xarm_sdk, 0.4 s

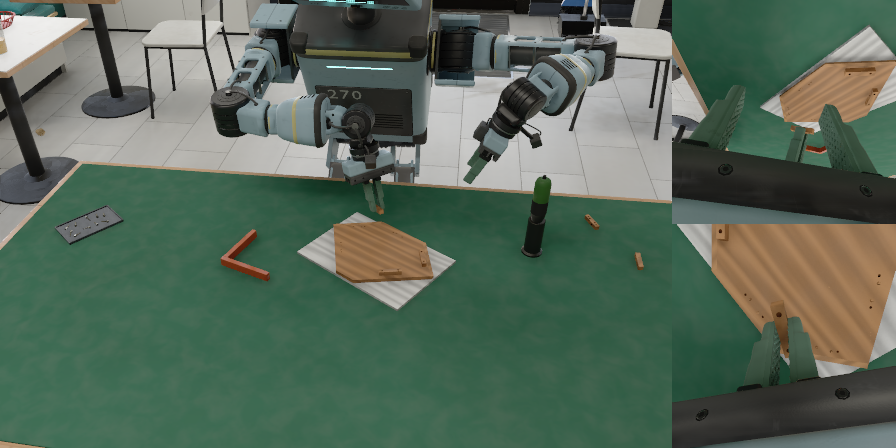R 475 85 862, 21 23 -95, 53 -84 -9, 10. L 420 299 943, -1 -46 -89, 99 -9 4, 68. Base. Camera 1770 258 1752, -79 -17 -59, -18 98 -4
right.set_servo_cartesian([475.4, 85.1, 862.1, -174.7, -17.1, 30.7])
right.set_gripper_position(74)
left.set_servo_cartesian([419.6, 299.5, 942.8, 177.3, 27.1, 83.4])
left.set_gripper_position(527)
base.move(0.0, 0.0, 0.0)

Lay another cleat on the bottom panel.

right.set_servo_cartesian([474.7, 115.1, 843.5, -179.6, -8.5, 45.5])
right.set_gripper_position(1)
left.set_servo_cartesian([395.7, 392.1, 921.0, 181.0, 18.7, 92.7])
base.move(0.1, 0.2, 0.0)
